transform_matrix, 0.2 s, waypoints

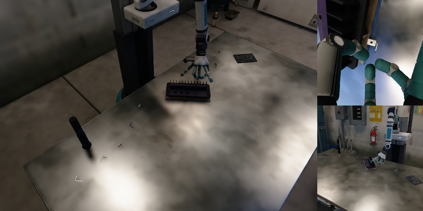R 556 -8 50, 34 -37 -87, 6 93 -37, 16, tips 0 -16 132, 112 -37 129, 9 13 133, -9 12 132, -113 -36 129. Base. Camera 1099 -891 973, -47 45 -76, 70 71 -1
matrix: -0.940 0.063 0.337 0.556 -0.069 0.928 -0.366 -0.008 -0.336 -0.367 -0.867 0.050; gripper: 0.016; thumb: 0.000 -0.016 0.132; index: 0.112 -0.037 0.129; middle: 0.009 0.013 0.133; ring: -0.009 0.012 0.132; little: -0.113 -0.036 0.129
base: 0.000 0.000 0.000

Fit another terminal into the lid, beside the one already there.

matrix: -0.940 0.063 0.336 0.556 -0.069 0.928 -0.366 -0.009 -0.335 -0.367 -0.868 0.049; index: 0.113 -0.036 0.130; ring: -0.009 0.013 0.132
